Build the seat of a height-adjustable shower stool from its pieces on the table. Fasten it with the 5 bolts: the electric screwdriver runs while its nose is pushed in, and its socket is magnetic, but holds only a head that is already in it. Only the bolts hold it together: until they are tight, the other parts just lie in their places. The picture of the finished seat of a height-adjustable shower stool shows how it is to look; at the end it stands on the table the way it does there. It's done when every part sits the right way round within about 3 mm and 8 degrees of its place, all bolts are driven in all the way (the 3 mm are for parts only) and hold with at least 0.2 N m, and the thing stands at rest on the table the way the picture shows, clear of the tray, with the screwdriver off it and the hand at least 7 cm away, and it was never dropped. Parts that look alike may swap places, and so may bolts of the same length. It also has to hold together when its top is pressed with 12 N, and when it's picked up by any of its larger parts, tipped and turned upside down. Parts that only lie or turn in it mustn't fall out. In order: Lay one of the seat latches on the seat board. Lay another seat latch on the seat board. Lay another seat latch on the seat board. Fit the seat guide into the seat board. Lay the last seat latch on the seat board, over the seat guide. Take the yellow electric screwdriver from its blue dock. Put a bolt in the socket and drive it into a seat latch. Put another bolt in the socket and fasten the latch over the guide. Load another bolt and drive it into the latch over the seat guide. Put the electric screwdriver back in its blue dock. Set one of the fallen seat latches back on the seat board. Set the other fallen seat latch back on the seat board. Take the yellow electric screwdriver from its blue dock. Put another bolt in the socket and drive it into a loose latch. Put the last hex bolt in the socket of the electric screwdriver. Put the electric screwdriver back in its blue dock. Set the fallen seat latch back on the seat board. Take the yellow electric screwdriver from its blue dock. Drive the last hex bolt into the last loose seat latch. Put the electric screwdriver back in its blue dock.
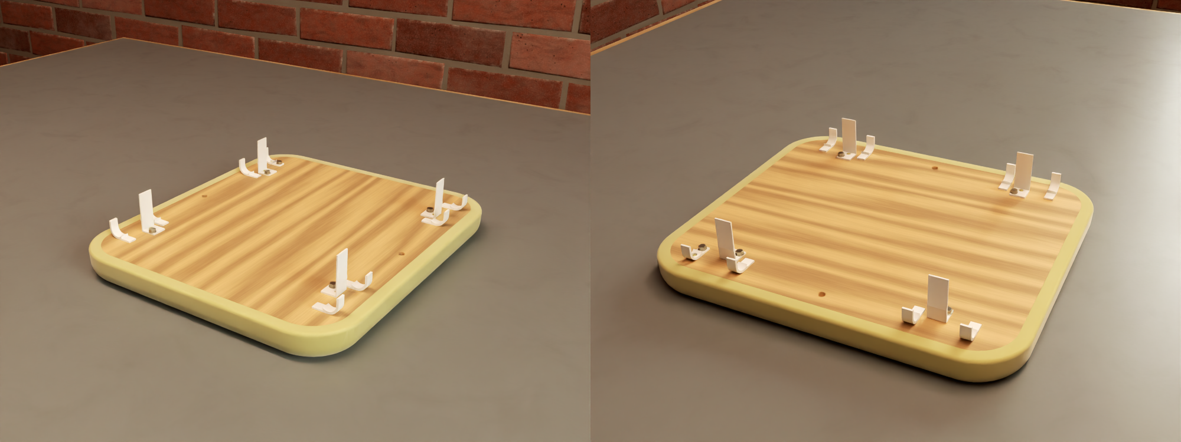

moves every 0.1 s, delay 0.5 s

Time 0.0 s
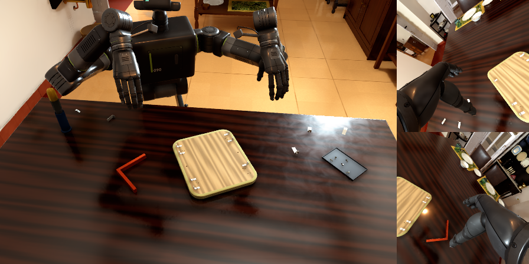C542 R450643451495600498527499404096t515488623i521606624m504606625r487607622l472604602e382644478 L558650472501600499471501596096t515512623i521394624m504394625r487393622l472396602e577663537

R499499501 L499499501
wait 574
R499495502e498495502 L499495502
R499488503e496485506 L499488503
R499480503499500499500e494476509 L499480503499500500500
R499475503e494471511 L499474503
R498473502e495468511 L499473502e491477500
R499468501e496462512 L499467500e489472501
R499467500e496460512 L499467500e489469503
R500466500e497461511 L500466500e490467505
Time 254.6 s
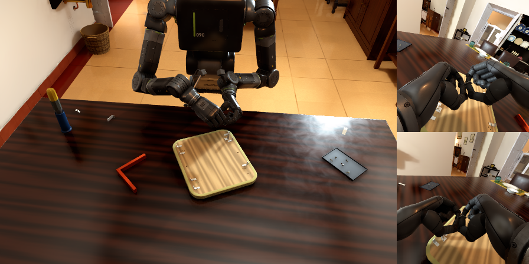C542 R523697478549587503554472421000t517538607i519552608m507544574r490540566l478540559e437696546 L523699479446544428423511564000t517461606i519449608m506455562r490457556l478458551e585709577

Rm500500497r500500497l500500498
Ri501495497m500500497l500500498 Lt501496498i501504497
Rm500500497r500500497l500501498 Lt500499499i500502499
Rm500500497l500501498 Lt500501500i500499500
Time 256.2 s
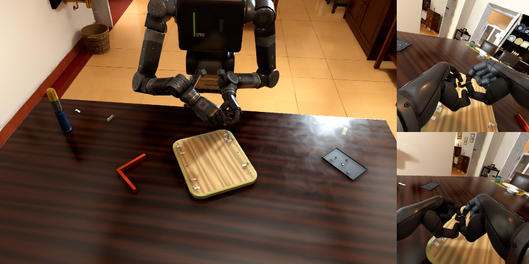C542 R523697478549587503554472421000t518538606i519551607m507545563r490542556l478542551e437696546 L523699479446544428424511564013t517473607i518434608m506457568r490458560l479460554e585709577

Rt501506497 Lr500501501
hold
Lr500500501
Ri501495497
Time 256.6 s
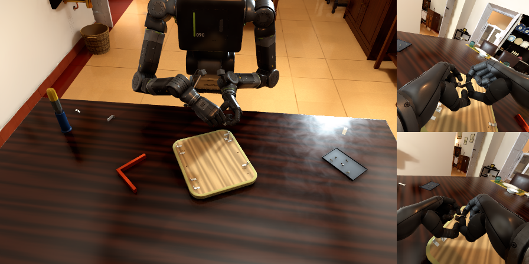C542 R523697478549587503554472421000t518538606i519551607m507545563r490543556l478542551e437696546 L523699479446544428423511564013t517473606i518433608m506457573r490459564l479461559e585709577

Rt502510494i502491494m500500501 L504499504
Rt502513492i503488492 L509498510
Rm499500500 L511498512
Rt502514492m500500499 L509497511
L506498507
L502499503
hold
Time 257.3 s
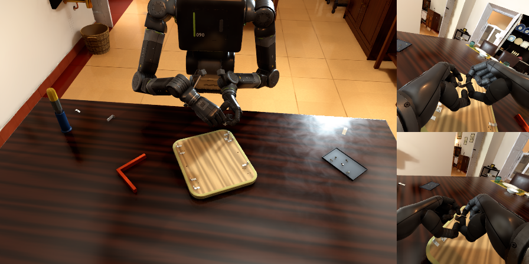C542 R523697478549587503554472421000t517539606i519551607m507545563r490543556l478542551e437696546 L523699479446544428424511564012t517473606i518433608m506457574r490460566l478461559e585709578

hold
hold
hold
hold
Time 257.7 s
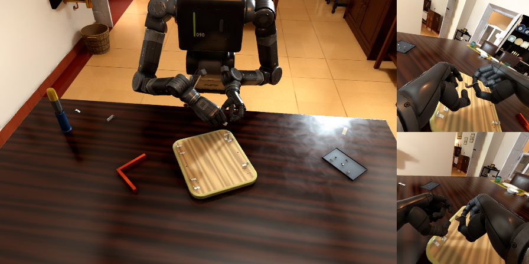C542 R523697478549587503554472421000t517539606i519551608m507545563r490543556l478542551e437696546 L527698484446544428424511564012t517473606i518433608m506457574r490460566l478461559e589708582

hold
hold
hold
hold
hold
hold
hold
hold
hold
hold
hold
hold
hold
hold
hold
hold
hold
hold
hold
hold
hold
hold
Ri503487491
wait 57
R499500499500499500500 L500500499500501499500
R494502498498495502500 L499501498501503495500
R488504496496491503500 L499501497501506491500
R483506495495488504500 L498502496502509488500e517496481
R479507495494485505500 L498504495503511486500
R478507496494484505500 L498504495503511485500
R478507496494484505500 L498504495503511485500
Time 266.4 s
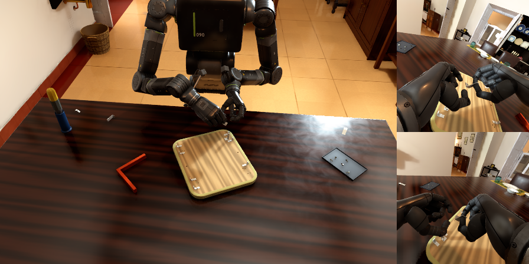C542 R523697478549587503554472421000t517539606i519551608m507545563r490543556l478542551e437696546 L527698484446544428424511564012t517473606i518433608m506457574r490460566l478461559e589708582

R479508496494484505500 L498503496503511485500
R480508495494484505500 L498503496503511485500
R480508495494484505500 L498503496503511485500e514490476
R480507495494483505500 L497504496503511485500
